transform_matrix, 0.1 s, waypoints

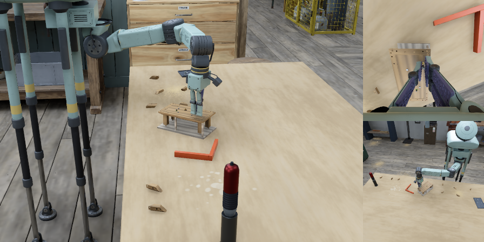R 617 -472 104, -3 3 -100, -57 -82 0, 6. Base. Camera 429 -2030 760, 7 91 -41, 100 -8 0
matrix: 0.822 -0.569 -0.032 0.617 -0.568 -0.823 0.025 -0.472 -0.041 -0.003 -0.999 0.104; gripper: 0.006
base: 0.000 0.000 0.000

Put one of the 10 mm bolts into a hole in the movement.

matrix: 0.824 -0.566 -0.032 0.618 -0.566 -0.824 0.025 -0.473 -0.041 -0.003 -0.999 0.098; gripper: 0.000
